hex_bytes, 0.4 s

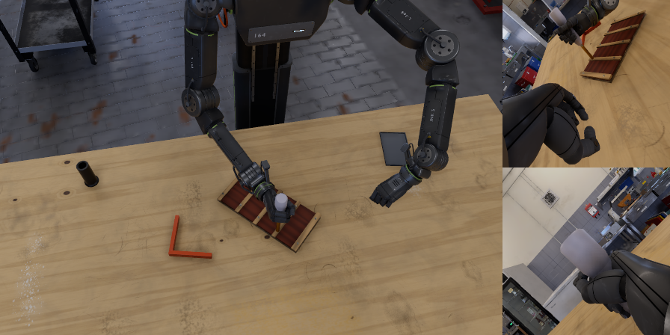R 140 1028 519, 93 -8 -35, -36 -12 -93, 0, tips 30 55 85, 17 30 59, 5 29 59, -8 25 56, -18 24 54. L 399 1075 594, 0 100 0, 90 0 43, 4, tips 15 -27 90, 15 -52 92, 5 -36 62, -9 -34 56, -18 -33 50. Base. Camera 1200, 1 84 55, 100 -1 0

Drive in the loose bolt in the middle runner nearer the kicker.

8998146697A7AA6820FFF800800800800800800800800800800800800800800800800800800800800800F18800800800800800800800800800800800800800800800800800800
